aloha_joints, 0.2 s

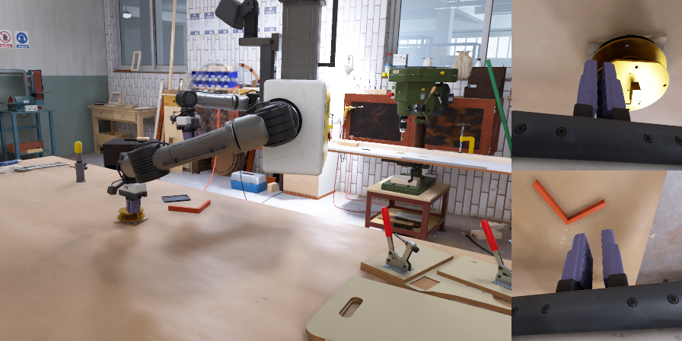R joints 87 60 -83 106 94 -97 66, 490 -330 264, -8 3 -100, -34 -94 0, 14. L joints 71 9 -89 66 74 -81 -57, 586 3 60, -1 0 -100, 90 -43 -1, 5. Torso joints 315. Base. Camera -161 1422 557, 20 -95 -22, -98 -21 1
[1.245, 0.155, -1.556, 1.160, 1.297, -1.414, -0.991, 0.05, 1.522, 1.048, -1.442, 1.843, 1.649, -1.699, 1.148, 0.15, 0.315, 0.000, 0.000, 0.000]

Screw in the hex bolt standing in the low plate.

[1.265, 0.140, -1.586, 1.135, 1.319, -1.391, -1.405, 0.06, 1.524, 1.048, -1.441, 1.843, 1.651, -1.701, 1.148, 0.15, 0.314, 0.000, 0.000, 0.000]
